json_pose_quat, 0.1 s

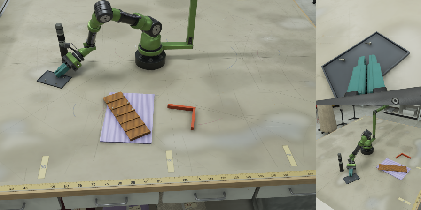R 122 -484 21, 48 -76 -43, -85 -53 0, 6. Camera 1506 -97 1079, -73 7 -68, 8 100 2
{"arm": {"position": [0.122, -0.484, 0.021], "rotation": [0.257, 0.741, -0.409, 0.465], "gripper": 0.006}}

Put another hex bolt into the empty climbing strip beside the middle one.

{"arm": {"position": [0.125, -0.480, 0.033], "rotation": [0.240, 0.733, -0.433, 0.466], "gripper": 0.004}}
